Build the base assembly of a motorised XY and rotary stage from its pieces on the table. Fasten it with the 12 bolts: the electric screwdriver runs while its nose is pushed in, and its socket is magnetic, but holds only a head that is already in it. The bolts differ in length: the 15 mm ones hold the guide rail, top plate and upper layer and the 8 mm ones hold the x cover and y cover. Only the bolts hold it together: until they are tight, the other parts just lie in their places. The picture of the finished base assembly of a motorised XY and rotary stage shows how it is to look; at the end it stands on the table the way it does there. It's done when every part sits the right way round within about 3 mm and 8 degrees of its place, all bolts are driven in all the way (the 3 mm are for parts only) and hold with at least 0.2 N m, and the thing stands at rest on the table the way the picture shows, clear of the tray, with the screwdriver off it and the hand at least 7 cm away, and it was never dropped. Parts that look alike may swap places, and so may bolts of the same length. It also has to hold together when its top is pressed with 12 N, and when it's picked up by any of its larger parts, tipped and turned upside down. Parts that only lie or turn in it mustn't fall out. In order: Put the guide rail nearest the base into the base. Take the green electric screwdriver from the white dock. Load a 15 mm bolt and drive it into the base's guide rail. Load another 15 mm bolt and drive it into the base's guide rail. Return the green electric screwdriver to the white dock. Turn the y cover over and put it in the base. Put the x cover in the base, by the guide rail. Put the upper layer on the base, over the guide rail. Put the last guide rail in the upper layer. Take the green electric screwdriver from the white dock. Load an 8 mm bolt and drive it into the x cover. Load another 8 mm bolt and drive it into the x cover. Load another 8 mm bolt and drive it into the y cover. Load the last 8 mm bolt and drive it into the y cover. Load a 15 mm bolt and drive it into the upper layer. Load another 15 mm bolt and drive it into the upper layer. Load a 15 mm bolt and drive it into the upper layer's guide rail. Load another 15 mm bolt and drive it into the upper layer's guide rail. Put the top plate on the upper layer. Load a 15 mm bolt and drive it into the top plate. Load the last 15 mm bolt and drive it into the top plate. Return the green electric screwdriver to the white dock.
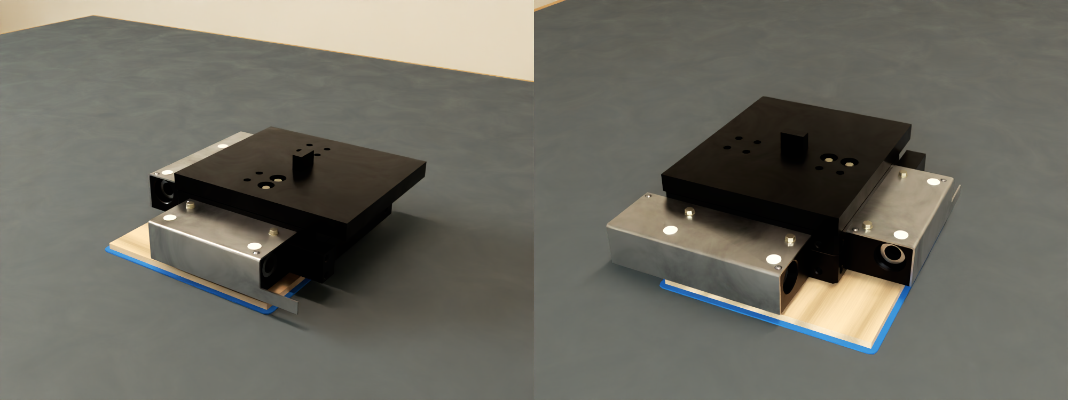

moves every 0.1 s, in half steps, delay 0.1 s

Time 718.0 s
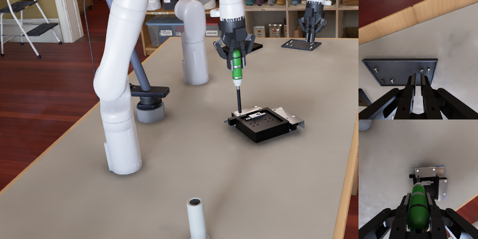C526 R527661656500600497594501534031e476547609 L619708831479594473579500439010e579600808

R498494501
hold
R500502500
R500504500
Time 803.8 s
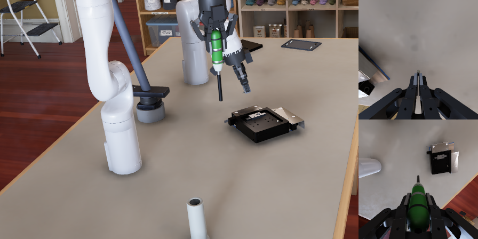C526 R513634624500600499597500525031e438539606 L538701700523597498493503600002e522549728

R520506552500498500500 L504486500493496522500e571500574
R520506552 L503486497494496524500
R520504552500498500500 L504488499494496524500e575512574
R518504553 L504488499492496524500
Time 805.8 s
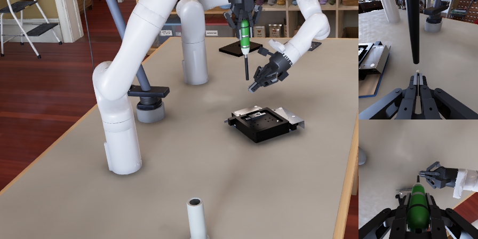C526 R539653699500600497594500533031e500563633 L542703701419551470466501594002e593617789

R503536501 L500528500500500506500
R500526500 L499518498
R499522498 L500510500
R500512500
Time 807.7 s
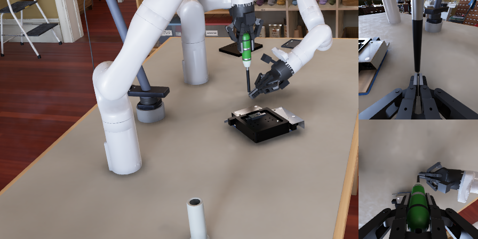C526 R539664699500600497594501533031e504566633 L543708701417547470466500594002e595627789

hold
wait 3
R499500503
R499504503
R497504503
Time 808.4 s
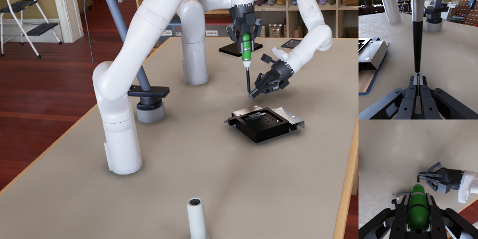C526 R539664700501600497594500533031e504566633 L543708701417547470466500594002e595627789

hold
hold
hold
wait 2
R500500500501492502500
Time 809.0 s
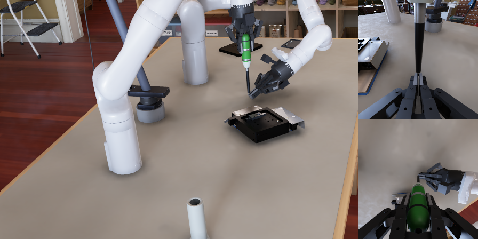C526 R539664700501600497594500533031e504566634 L542708701417547470466500594002e595627789

R502500499501472502500
R502500499500452500500
R500500500500444500500
R500500500500444500500
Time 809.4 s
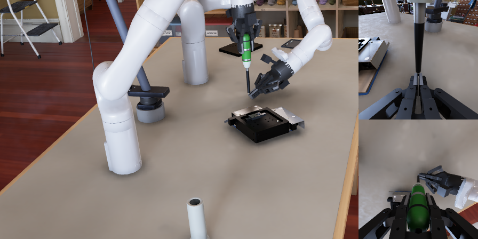C526 R539664700501600497587501550031e505567632 L543708701417547470466500594002e595627789

R500500500500446500500
R502500499501446502500
R500500500500446500500
R502500499500458500500
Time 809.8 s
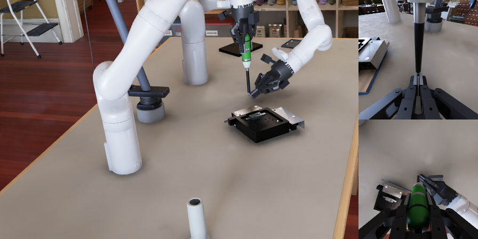C526 R539664700502600498556501583031e508569630 L543708701417547470466500594002e595627789

R500500500500492500500
R502500499500516500500
hold
hold
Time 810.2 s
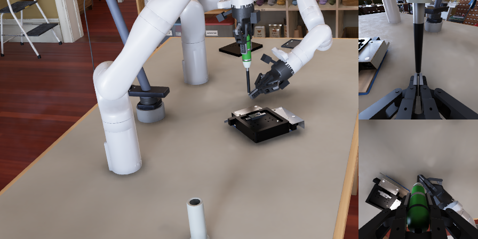C526 R539664699502600498551501586031e508569630 L543708701417547470466500594002e595627789

R500500500500502500500
hold
hold
hold
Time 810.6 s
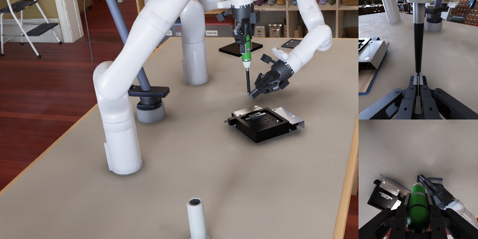C526 R539664699502600498552501585031e508569630 L543708701417547470466500594002e595627789

R500500500500494500500
R503500501500476500500
R503500501500456500500
R503500501500446500500
R502498499502446499500
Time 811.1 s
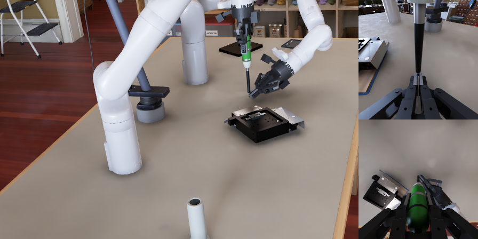C526 R539664700502600498533501594031e510571628 L543708700417547470466500594002e595627789

R501496502502446499500
R503498501502446499500e518514485
R501498502499444498500
R501498502499452498500
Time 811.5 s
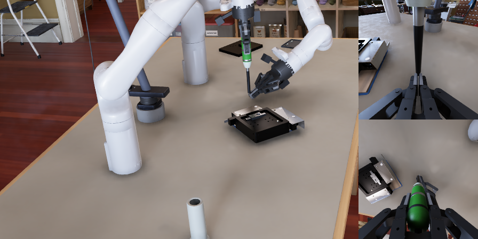C526 R539664700502600499498501600031e512572627 L543708701417547470466500594002e595627789

R502498499502484499500
R503498501502514499500
R501498502
R499498503499508498500
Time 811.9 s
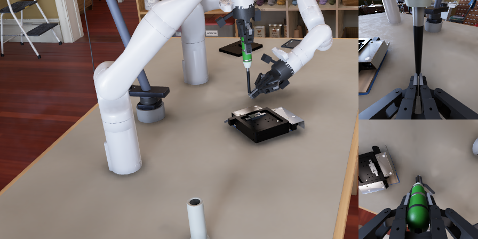C526 R540665699502600500484500599031e514574626 L543708701417547470466500594002e595627789

hold
hold
hold
hold
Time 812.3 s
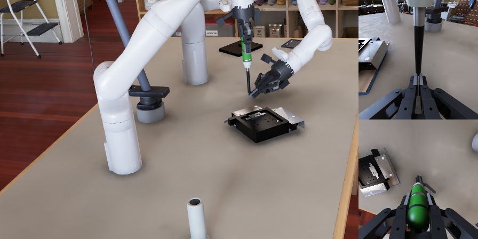C526 R540665700502600499487501599031e513574627 L543708701417547470466500594002e595627789

R500496500
hold
R500494500
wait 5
L500502500500500500514
L500502500500500500504
hold
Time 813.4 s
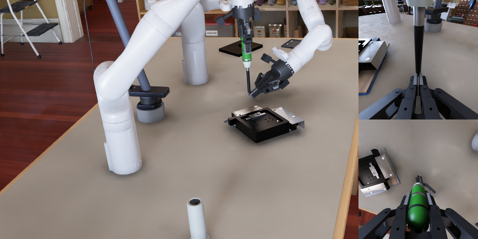C526 R540664700503600499487501599031e513573626 L543708701417547470466500594018e595627789

hold
hold
hold
R500500500
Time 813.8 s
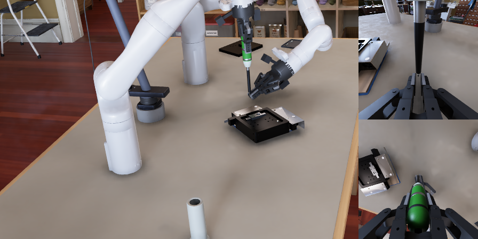C526 R540664700502600499487501599031e513573626 L543708701417547470466500594010e595627789

hold
hold
hold
hold
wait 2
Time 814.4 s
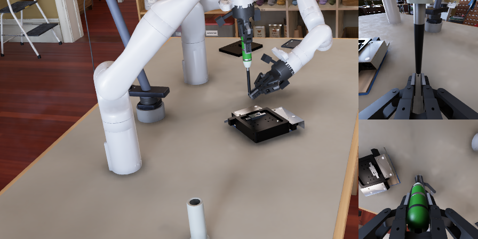C526 R540664700502600499487501599031e513573626 L543708701417547470466500594010e595627789

R500492500
R500484500
R498468501
R498456501
R498456501
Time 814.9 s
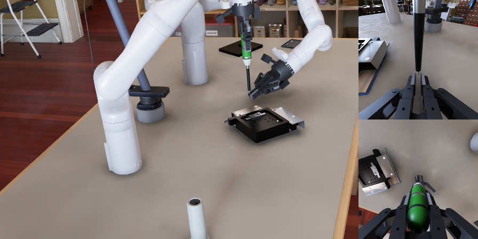C526 R539661700502600499487501599031e512572626 L543708701417547470466500594010e595627789

R500468500
R500482500
hold
hold
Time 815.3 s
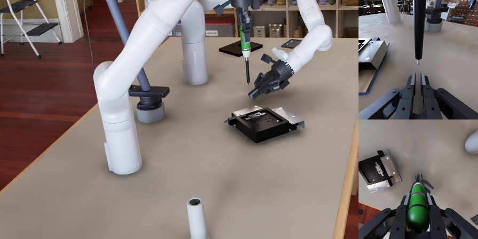C526 R539654700502600500487501599031e510570626 L543708701417547470466500594010e595627789

hold
hold
hold
hold
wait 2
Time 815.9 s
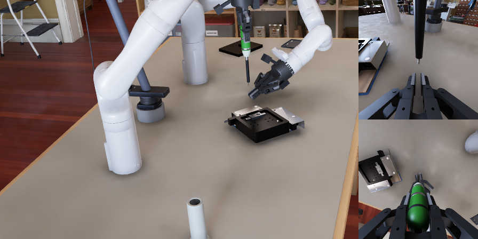C526 R539654700502600499487501599031e510570627 L543708701417547470466500594010e595627789

hold
hold
hold
R502496499 L503500501
R500490496500502500500 L508496503
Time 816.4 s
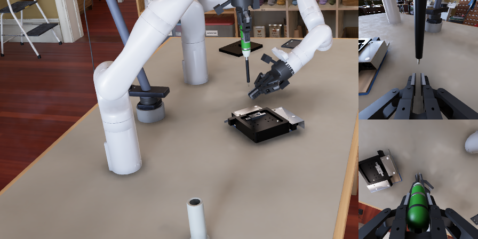C526 R539654700502600499487501599031e510570627 L543708701417547470466500594010e595627789

R499484487500508500500 L518490508
R496478474500520500500 L529480515506496500500
R496478456500530500500 L536472523515492501503
R492480441500540500500 L541466534527484503503
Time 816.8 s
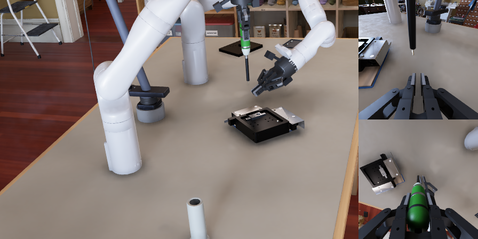C526 R539651696502600499497501600031e508568625 L547705703418548470464497593010e594625790

R488488430501548502500 L539466547536478504503
R489494425501552502500 L538472560543474505495
R490496423500552500500 L533482569545470506500
R490498423500552500500e457468448 L529492577545468506500
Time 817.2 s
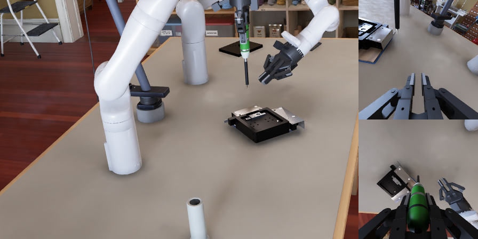C526 R536649680502600499535501594031e499559612 L556699715422554470448469579009e588608794

R489500421500552500500 L525496578544468504500
R488502419499554503500 L525498576544468504500
R487500421498554501500 L527500575544466504500
R488502423498552501500 L527498577543464505500
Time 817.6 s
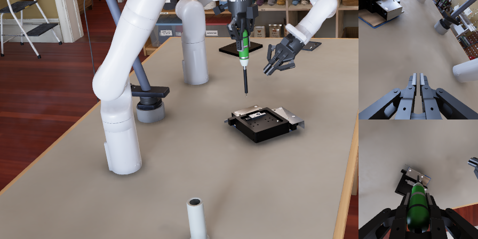C526 R534650663501600498568501573031e488553603 L561698731427561470433445550007e581596798

R489506427500552500500 L528496579542464503500
R491514431500550500500 L529496581540464504500
R488520436500544500500 L528498579540462504500
R490526450500534500500 L529500581540460504500
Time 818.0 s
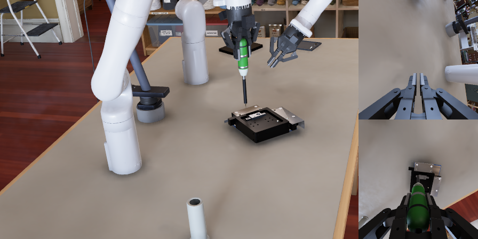C526 R532652650500600498588501548031e480549599 L566698746432567470427434518007e576589800

R492530467500524500500 L529500577538460505500
R496528484498514501500 L527500575538460505500
R500522494 L527498575538460505500
R500514500 L527496577536458505500
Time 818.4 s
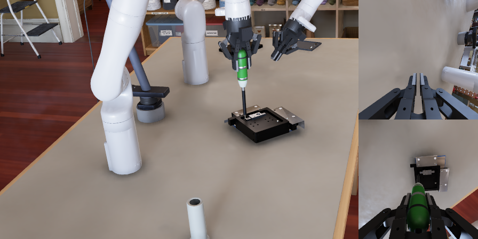C526 R531658644500600497594501534031e477548597 L572698762439573470430432478007e570582802

R502506499 L526496580534458504500
L525496578534458504500
L527496577534456504500
L528496579534454504500
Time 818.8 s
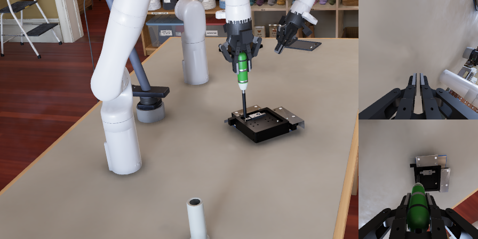C526 R531660644500600497594501534031e478548597 L579697780446579471448441438007e566578802

L528496584531454503500
L529496581529454504500
L528496579529454504500
L527496577529452504500
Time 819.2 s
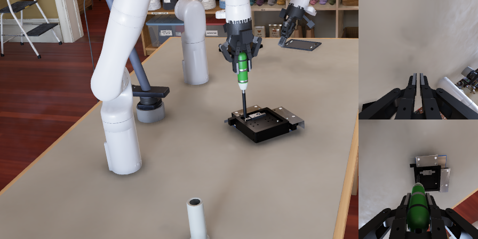C526 R531660644500600497594501534031e478548597 L585696797454584471476457413007e565577804

L525498578527452503500
L526500580525452503500
L529502577525452503500
L530498579525450503500
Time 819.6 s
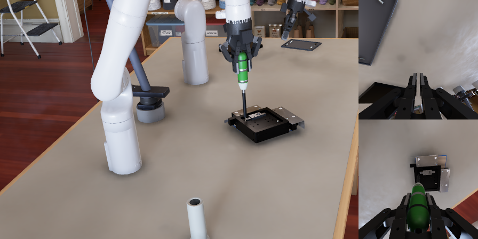C526 R531660644500600497594501534031e478548597 L590695814461588472509474404007e565579807

L527498582522448502500
L526498580520448503500
L527500577520448503500
L528508573519450504500
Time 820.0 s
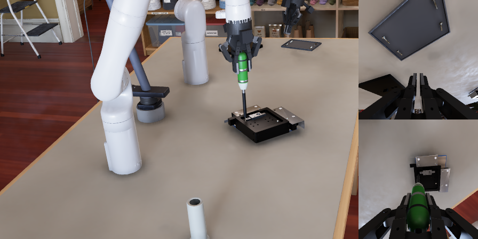C526 R531660644500600497594501534031e478548597 L596695830469591473545489412007e566583811

L523518571518450502500
L519530555515456501500
L514536544511466500500
L510540526507478502500
